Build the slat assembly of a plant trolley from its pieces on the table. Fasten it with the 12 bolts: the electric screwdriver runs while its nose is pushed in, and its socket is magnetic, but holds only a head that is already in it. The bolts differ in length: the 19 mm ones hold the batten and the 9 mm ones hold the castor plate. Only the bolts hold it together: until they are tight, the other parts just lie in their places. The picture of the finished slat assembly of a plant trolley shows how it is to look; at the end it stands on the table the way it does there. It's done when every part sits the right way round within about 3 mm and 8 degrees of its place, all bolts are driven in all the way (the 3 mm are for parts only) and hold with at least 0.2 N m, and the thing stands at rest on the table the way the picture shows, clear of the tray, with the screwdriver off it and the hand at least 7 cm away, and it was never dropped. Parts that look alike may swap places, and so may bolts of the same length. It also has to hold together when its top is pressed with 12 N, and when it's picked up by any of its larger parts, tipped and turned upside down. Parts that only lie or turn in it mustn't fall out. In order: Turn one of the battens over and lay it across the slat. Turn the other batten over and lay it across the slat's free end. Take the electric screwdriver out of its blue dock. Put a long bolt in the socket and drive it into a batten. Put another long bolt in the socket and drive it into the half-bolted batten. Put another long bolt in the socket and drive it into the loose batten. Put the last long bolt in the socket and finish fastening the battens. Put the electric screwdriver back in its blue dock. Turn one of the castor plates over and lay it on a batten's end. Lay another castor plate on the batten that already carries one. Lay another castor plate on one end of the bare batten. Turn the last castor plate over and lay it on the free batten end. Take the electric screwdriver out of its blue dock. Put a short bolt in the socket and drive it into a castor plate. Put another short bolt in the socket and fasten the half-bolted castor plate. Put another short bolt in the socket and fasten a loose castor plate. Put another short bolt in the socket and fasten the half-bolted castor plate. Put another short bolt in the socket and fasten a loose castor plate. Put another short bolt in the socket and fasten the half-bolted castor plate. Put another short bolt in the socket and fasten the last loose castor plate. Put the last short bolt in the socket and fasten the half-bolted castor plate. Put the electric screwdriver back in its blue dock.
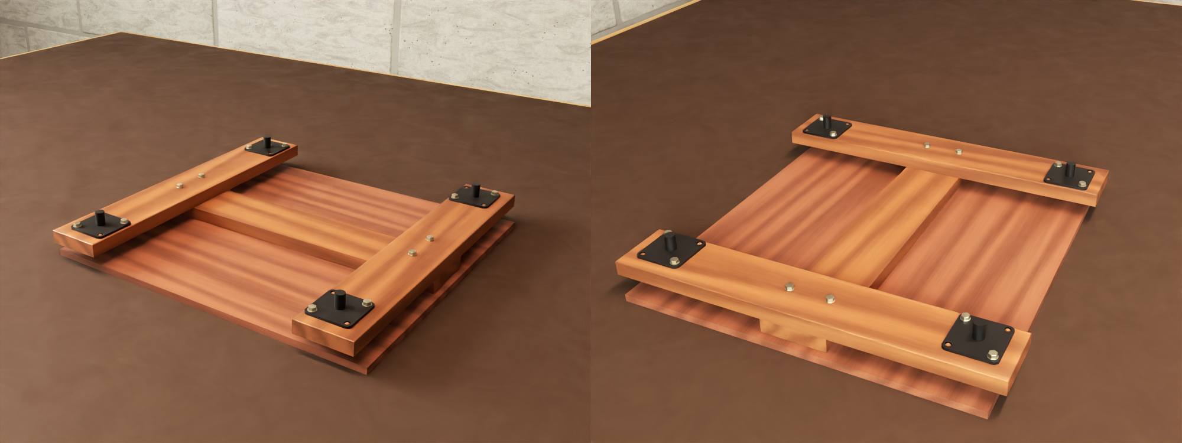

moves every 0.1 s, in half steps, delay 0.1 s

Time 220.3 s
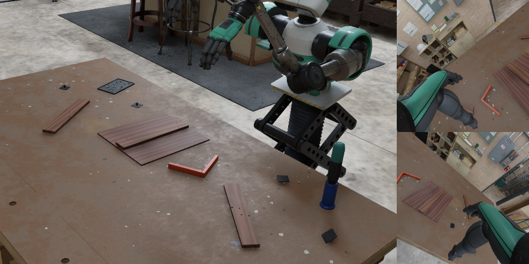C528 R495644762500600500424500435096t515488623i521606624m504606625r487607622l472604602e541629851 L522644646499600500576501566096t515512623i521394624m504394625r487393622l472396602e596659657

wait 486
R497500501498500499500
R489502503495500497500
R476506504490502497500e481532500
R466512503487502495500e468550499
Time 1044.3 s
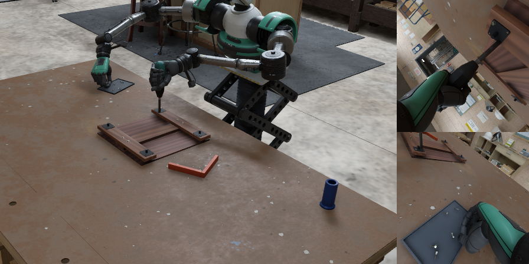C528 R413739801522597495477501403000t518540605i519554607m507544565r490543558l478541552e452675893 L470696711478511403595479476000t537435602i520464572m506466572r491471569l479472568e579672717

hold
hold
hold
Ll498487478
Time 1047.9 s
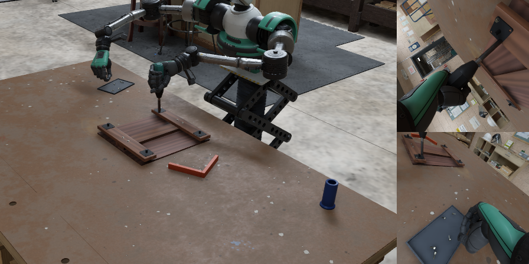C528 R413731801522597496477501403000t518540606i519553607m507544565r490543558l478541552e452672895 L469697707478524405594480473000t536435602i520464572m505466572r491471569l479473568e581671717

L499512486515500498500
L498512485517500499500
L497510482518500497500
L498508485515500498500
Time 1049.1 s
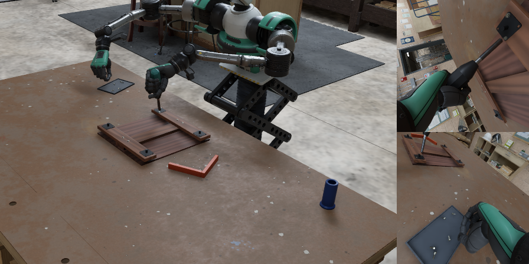C528 R412731801523597496477501403000t518541606i519553607m507544565r490543558l478541552e452672895 L468701698480551416593484468000t537435602i520464572m506466572r491471569l479473568e582668717

hold
Lr498490477
hold
hold
hold
hold
Lr499490477
Li501492479
Ll499487478
hold
hold
hold
Ll498487478
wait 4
Rt501503499
hold
hold
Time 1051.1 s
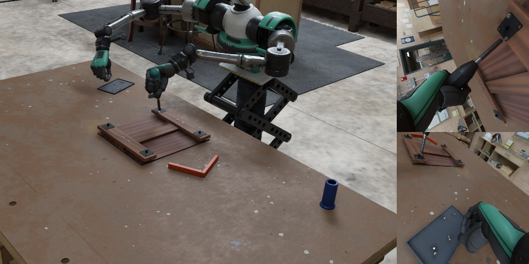C528 R412731801523597496477501403000t518541606i519554607m507544565r490543558l478541552e452672895 L468700698480551416593484468000t537435602i520464572m506466572r491471569l479473568e582668717

hold
hold
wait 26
R503498499499498502500
R510496495496494502500
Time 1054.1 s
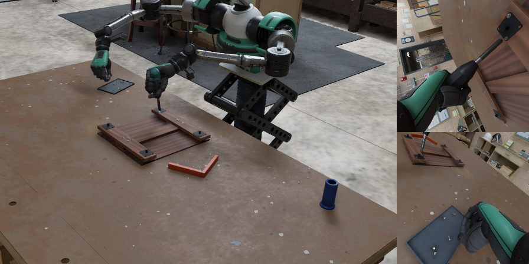C528 R412731801523597496477501403000t518541606i519554607m507544565r490543558l478541552e452672895 L468700698480551416593484468000t537435602i520464572m506466572r491471569l479473568e582668717

R520494491495490504500
R527494486491486507500
R532494482489484507500e501498505
R533496480487482506500
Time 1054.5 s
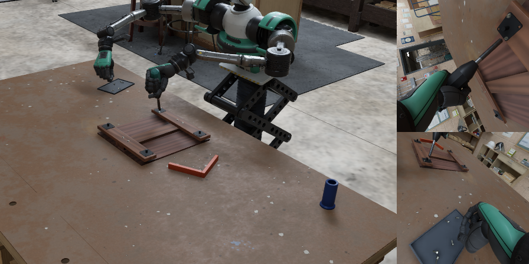C528 R417730798519598493485496401000t518541606i519554607m507544565r490543558l478541552e453673896 L468701698480551416593484468000t537435602i520464572m506466572r491471569l479473568e582668717

R532496482489480507500
R531496484490480505500
R529494483490482505500
R530494481487482506500
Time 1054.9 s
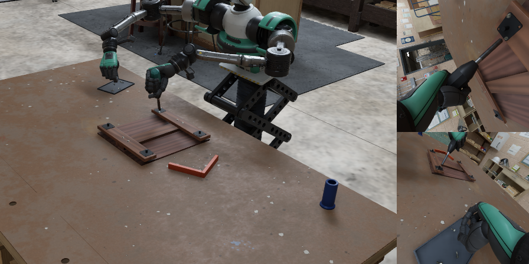C528 R423729794516598488499488401000t518541606i519554607m507544565r490543558l478541552e453673896 L468701698480551416593484468000t537435602i520464572m506466572r491471569l479473568e582668717

R531494479487482506500
R530494481489482507500
R533494480489480507500
R535496481488480504500
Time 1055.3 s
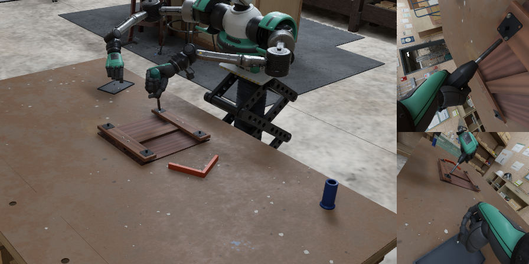C528 R429728789513597481513480403000t518541606i519554607m507544565r490543558l478541552e453675896 L468700698480551416593484468000t537435602i520464572m506466572r491471569l479473568e582668717

R532494482488482504500
R532492482489482507500
R532490482489482507500e497500493
R532492482489482507500
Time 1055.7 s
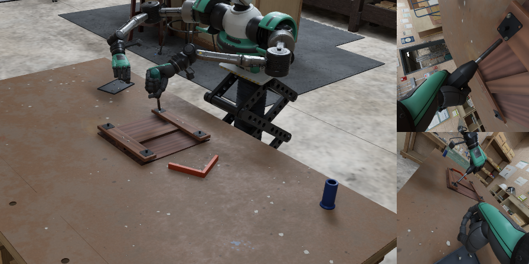C528 R436727785512596475528473408000t518541606i519554607m507544565r490543558l478541552e453677895 L468701698480551416593484468000t537435602i520464572m506466572r491471569l479473568e582668717

R532492482489480507500
R531494479489480507500 Lm499490480
R530492481487482506500
R530494481488482504500
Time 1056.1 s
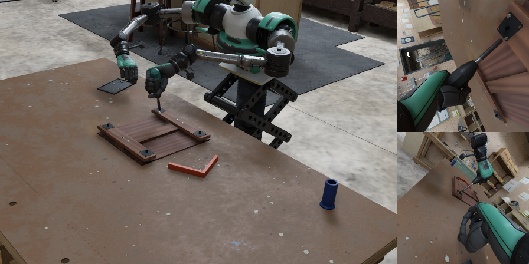C528 R442726780511594469542467415000t518541606i519554607m507544565r490543558l478541552e452678893 L468700698480551416593484468000t537435602i520464572m505466572r491471569l479473568e582668716

R530496481490482505500
R532496482489480507500
R531494484489480507500
R531492484489482507500i500496498
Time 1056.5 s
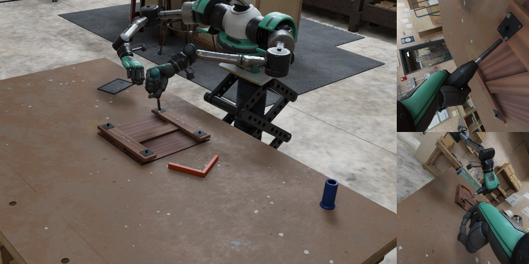C528 R449725776511592462554463425000t518541606i519554607m507544565r490543558l478541552e452680890 L468701698480551416593484468000t537435602i520464572m505466572r491471569l479473568e582668717

R532492482489482507500
R529492483489482507500e499504483
R527494481489480507500
R528492480487482506500
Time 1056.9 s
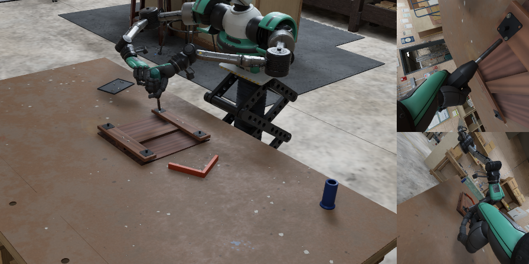C528 R455723772512589457566460436000t518541606i519553608m507544565r490543558l478541552e452682887 L468700698480551416593484468000t537435602i520464572m505466572r491471569l479473568e582668717

R532494482490482505500
R532492482490482505500
R532492482489480507500 L499488502503502499500
R532494482489480507500 L498472508504506500500m500490480
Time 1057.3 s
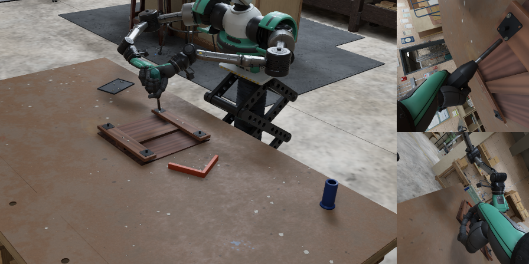C528 R461722768514586451575459449000t518541606i519553608m507544565r490543558l478541552e452684883 L468701698480551416593484468000t537435602i520464572m505466572r491471569l479473568e582668717

R530494481489482507500e497504477 L489466519511512502500
R528496480487482506500 L473482537522526502500
R528494480487482506500 L460502551531540502500
R527494481490482505500 L454504557535546504500
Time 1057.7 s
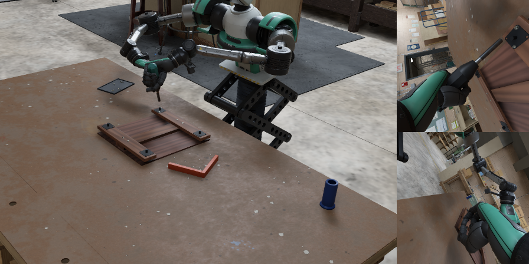C528 R468721763517582446584459464000t518541606i519553608m507544565r490543558l478541552e451685878 L463697703468559426588489454000t537435602i520464572m505466572r491471569l479473568e582667717

R524490479491484507500 L454504561535546504500
R518488478492486505500 L450506561535546504500
R506484478493490503500 L446508559534546506500e452530513
R497480477 L448508555534546506500
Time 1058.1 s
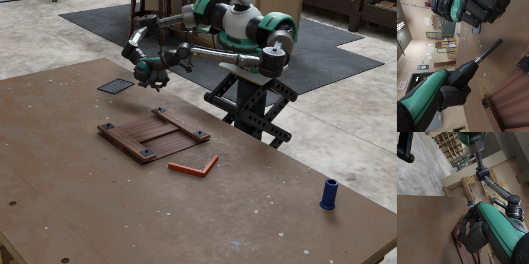C528 R472719759520580443589460476000t518541606i519553608m507544565r490543558l478541552e452687872 L452699716446571455568506427000t537435602i520464572m505466572r491471569l479473568e577669718

R491480480 L456506550532542505500
R495488490 L469504540526532504500
L480502525517520503500
R502498501 L493498512
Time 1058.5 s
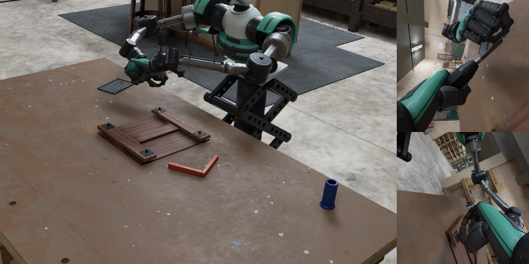C528 R471717755521579443589460477000t518541606i519553608m507544565r490543558l478541552e452687867 L443701726436575485547523415000t537435602i520464572m505466572r491471569l479473568e566678722

R501496503
L502496501
Ll498487479
hold
